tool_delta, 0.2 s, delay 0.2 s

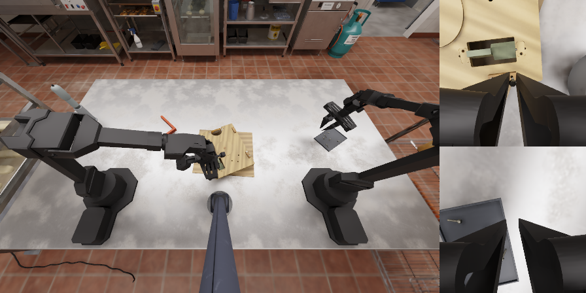R 517 585 446, -14 99 4, -41 -9 91, 12. L -21 574 233, 19 98 5, 22 1 -98, 6. Head 0 60. Camera 1412, 0 87 50, 100 0 0

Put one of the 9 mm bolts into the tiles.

R480465499508493471500 L500500500500500500494
